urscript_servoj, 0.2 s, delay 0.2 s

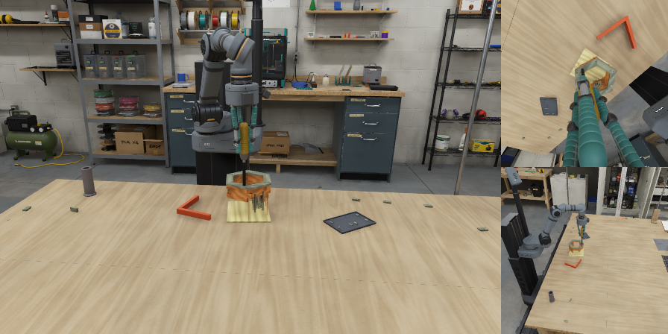R joints 3 -31 20 78 -28 96 8, 542 174 259, 1 3 -100, -15 -99 -3, 30. Torso joints 680. Base. Camera 1678 296 595, -94 -8 -33, -9 100 0
servoj([0.0516, -0.5409, 0.3571, 1.3669, -0.4845, 1.6812, 0.1330])
rq_move(195)
set_torso([0.680])
set_base([0.000, 0.000, 0.0000])

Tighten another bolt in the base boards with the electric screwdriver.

servoj([0.0542, -0.5418, 0.3718, 1.3779, -0.4726, 1.6558, 0.1418])
rq_move(215)
